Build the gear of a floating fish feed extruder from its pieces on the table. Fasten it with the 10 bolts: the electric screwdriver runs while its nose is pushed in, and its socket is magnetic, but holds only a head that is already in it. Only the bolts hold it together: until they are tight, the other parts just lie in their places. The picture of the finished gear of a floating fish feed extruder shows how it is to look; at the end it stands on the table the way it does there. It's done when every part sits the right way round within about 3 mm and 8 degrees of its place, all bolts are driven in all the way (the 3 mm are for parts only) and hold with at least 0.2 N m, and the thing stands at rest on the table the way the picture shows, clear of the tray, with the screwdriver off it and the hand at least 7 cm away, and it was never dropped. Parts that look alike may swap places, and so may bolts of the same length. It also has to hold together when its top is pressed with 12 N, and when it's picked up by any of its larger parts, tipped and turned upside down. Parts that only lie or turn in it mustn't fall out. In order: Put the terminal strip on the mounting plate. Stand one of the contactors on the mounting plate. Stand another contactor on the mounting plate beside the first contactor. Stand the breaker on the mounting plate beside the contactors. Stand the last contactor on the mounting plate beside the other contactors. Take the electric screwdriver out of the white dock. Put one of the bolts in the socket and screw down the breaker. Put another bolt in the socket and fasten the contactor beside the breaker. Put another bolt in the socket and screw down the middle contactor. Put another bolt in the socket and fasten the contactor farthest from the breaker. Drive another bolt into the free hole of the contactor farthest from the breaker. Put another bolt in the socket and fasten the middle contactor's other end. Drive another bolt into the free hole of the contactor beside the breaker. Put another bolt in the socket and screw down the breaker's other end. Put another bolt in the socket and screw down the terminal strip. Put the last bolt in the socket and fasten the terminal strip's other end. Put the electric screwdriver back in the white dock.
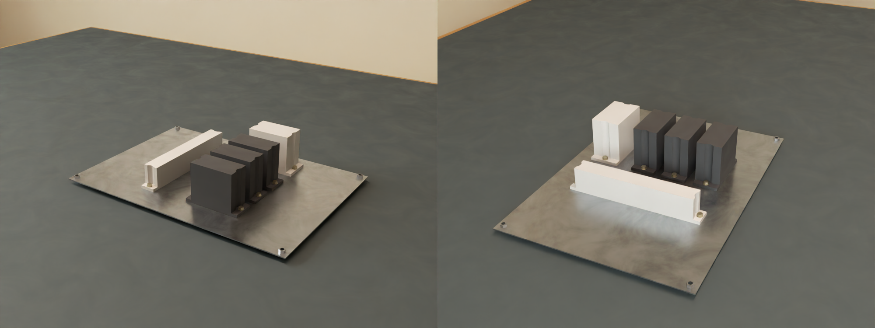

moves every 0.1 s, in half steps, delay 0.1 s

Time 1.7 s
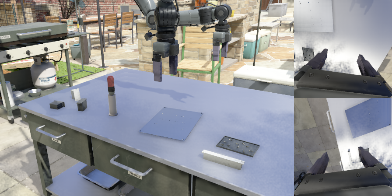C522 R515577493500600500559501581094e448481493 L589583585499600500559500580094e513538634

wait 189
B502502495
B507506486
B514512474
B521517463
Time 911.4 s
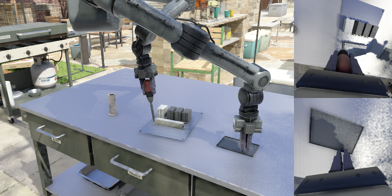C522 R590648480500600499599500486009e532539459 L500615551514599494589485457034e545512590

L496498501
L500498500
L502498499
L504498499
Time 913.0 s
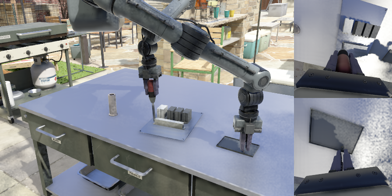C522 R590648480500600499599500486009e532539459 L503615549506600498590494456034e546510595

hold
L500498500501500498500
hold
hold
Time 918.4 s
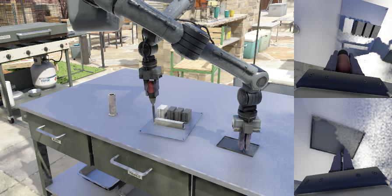C522 R591650485500600499599500486009e533541466 L503616549506600498590494456034e546511595

R501510504
R500512500 L502504501
hold
R500502500
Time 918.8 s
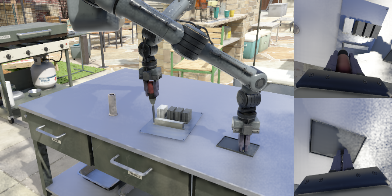C522 R591652486500600499599500486009e533542469 L503616549506600499590494456034e546512595

hold
R500500500500500500491
L499506502
hold
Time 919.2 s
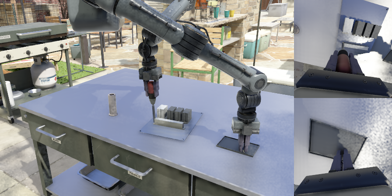C522 R591652486500600499599500486009e533542469 L503616549506600499590494456034e546512595

hold
hold
hold
hold
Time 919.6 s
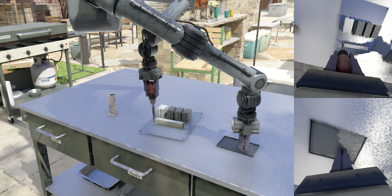C522 R591652486500600499599500486006e533542469 L503617549506600499590494456034e546512594

hold
hold
hold
hold
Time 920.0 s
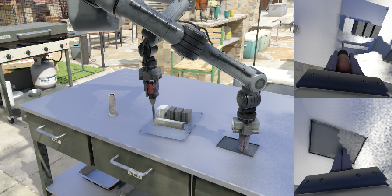C522 R591652486500600499599500486006e533542469 L503617549506600499590494456034e546512594

hold
R500498500
R502492501
R503488505 L499506502
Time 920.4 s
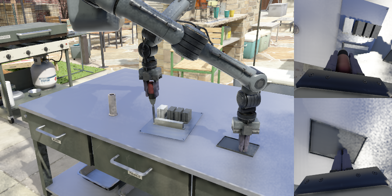C522 R591652486500600499599500486006e533542468 L503617549506600499590494456034e546512595

R507490514
R511496521 L501504504
R512500524
R511504521
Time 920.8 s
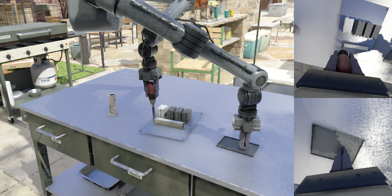C522 R593650489500600500599500486006e534541474 L503617549506600498590494456034e546512595

R505510512
R501512504500500500514
R502508501500500500504 L499506502
R501502502
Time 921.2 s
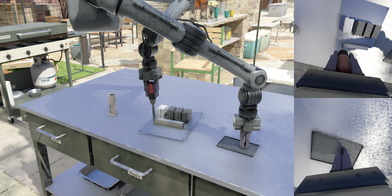C522 R594652491499600500599501486006e534542484 L503617549506600498590494456034e546512595

L501506502
hold
hold
hold
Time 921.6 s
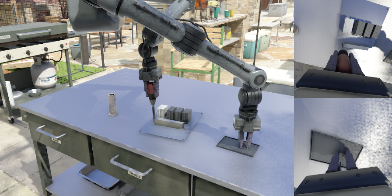C522 R594652492500600500599500486010e534542483 L503617549506600498590494456034e546512595

L499504502
R500498500
R500490500
R500480500 L499506502
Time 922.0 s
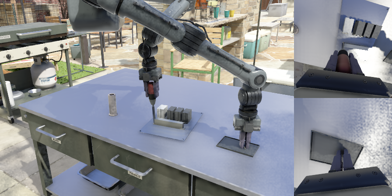C522 R594652492499600500599500486010e534541480 L503617549506600498590494456034e546512595

R500476500
R501478502
R501488502
hold
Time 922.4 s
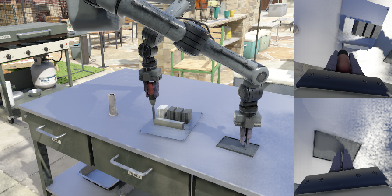C522 R594647492500600500599500486010e535539474 L503617549506600499590494457034e546512595

hold
R498500499
hold
hold
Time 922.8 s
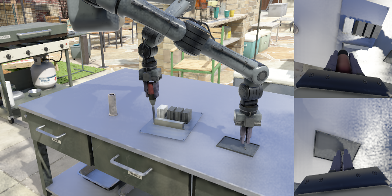C522 R594647492500600500599500486010e535539473 L503617549506600499590494456034e546512594

hold
hold
hold
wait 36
R499500496498494499500
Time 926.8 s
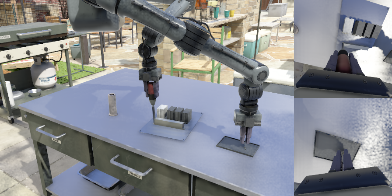C522 R594647492500600500599500486010e535539473 L503617549506600499590494456034e546512594

R501500488498486499500
R501498480496476501500
R501496473494470500500
R500500475494472498500
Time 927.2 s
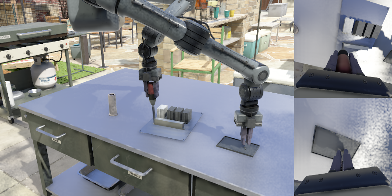C522 R594647489500600497600500500010e535538472 L503617549506600499590494456034e546512594

R499504479496480499500
R499504489498490501500
hold
hold
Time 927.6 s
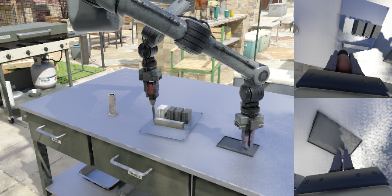C522 R594647485500600494599501512010e535538471 L503617549507600499590494456034e546512594

hold
hold
hold
hold
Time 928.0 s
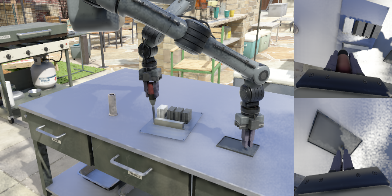C522 R594647485500600494599501512010e535538471 L503617549506600499590494456034e546512594

hold
hold
hold
hold
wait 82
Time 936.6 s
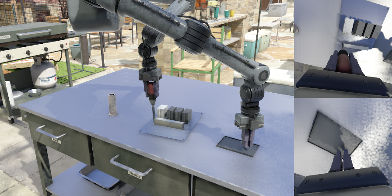C522 R594647485500600494599501512010e535538471 L503617549506600499590494456034e546512594

hold
R500502500
R498506499500508500500
R498514501500518500500
R498518501500518500500
R499518502500514500500
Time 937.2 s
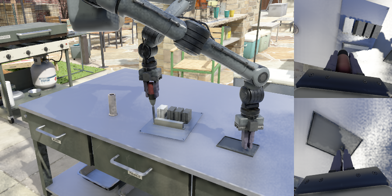C522 R594650485499600494600501502010e535540475 L503617549506600499590494456034e546512594

R498518499500508500500
R498516499
R501510498e499502518
R500506500501500498491e499500502
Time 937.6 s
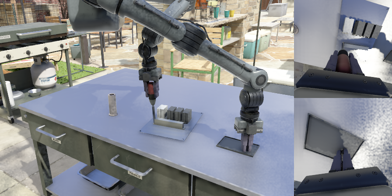C522 R594652485499600495600501499008e534541482 L503617549507600499590493456034e546512594

Re497502503
R498506499e498504506
R498506499498500499500e499504502
Re499504502
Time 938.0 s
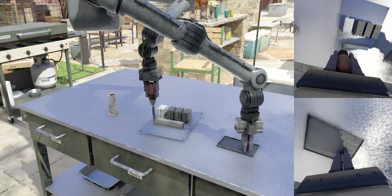C522 R594652485500600495600500499002e534541482 L503617549506600499590494456034e546512594

Re499504504
Re499504504
Re499504502
Re499504502
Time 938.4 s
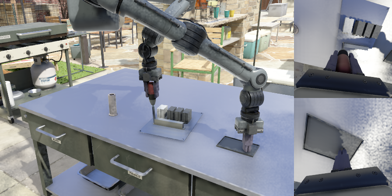C522 R594652485500600495600500498001e534541482 L503617549506600499590494456034e546512594

Re499502502
Re499502502
Re499504504
Re499504504
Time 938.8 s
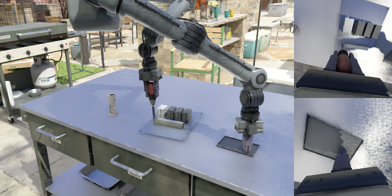C522 R594652485500600495600500499001e534541482 L503617549506600499590494456034e546512594

Re499504502
Re499504502
Re499504502
Re499504502
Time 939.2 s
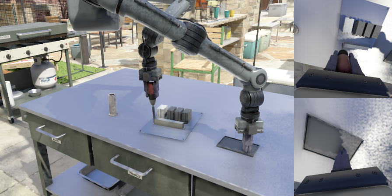C522 R594652485500600495600500498001e534541482 L503617549506600499590494456034e546512594

Re499504502
Re499502502
Re499502502
Re499504504
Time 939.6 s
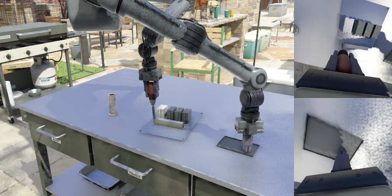C522 R594652485500600495600500499001e534541482 L503617549506600499590494456034e546512594

Re499504504
Re499504502
Re499504502
Re499504502
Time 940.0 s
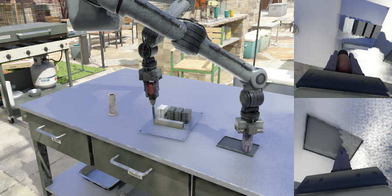C522 R594652485500600495600500498001e534541482 L503617549506600499590494456034e546512594

Re499504502
Re499504502
R496502499e502500492
R496490499
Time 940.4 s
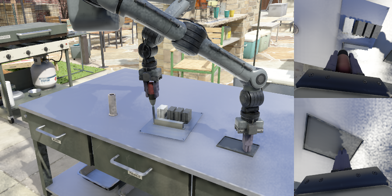C522 R594652485500600495600500499001e534541481 L503617549506600499590494456034e546512594

R496474499e511474441
R501458498
R496456499502502499500
R482466504508504492500
